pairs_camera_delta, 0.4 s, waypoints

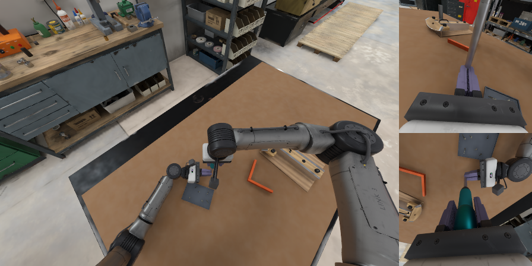R 58 106 514, -1 50 87, -100 0 -1, 34. L 47 203 679, 99 7 11, 0 86 -50, 2. Base. Head 0 60. Camera 763, 0 -50 -87

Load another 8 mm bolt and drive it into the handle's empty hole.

R: position x=+0 y=-1 z=-2 rotation rx=-0.1 ry=-0.1 rz=+0.1 grip=-34 | L: position x=+1 y=-1 z=+0 rotation rx=+0.1 ry=+0.1 rz=-0.1 grip=-1 | base forward=+0 left=+0 turn_left=-0.1
